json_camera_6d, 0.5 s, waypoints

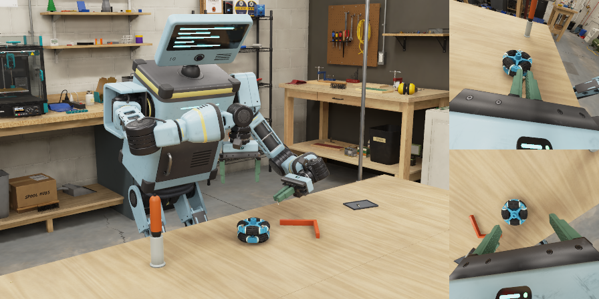R 50 94 1769, 1 98 22, -99 3 -11, 100. L 190 169 1927, -74 46 -49, -61 -15 78, 8. Base. Camera 707, -1 -98 -22
{"right": {"position": [0.050, 0.094, 1.769], "rotation": [0.111, 0.217, -0.970, -0.994, 0.035, -0.106], "gripper": 0.100}, "left": {"position": [0.190, 0.169, 1.927], "rotation": [-0.282, -0.878, -0.386, -0.610, -0.147, 0.779], "gripper": 0.008}, "base": [0.000, 0.000, 0.000]}

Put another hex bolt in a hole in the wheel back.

{"right": {"position": [0.049, 0.095, 1.769], "rotation": [0.111, 0.218, -0.970, -0.994, 0.035, -0.106], "gripper": 0.100}, "left": {"position": [0.142, 0.203, 1.871], "rotation": [-0.147, -0.935, -0.324, -0.623, -0.167, 0.764], "gripper": 0.000}, "base": [0.000, 0.000, 0.000]}
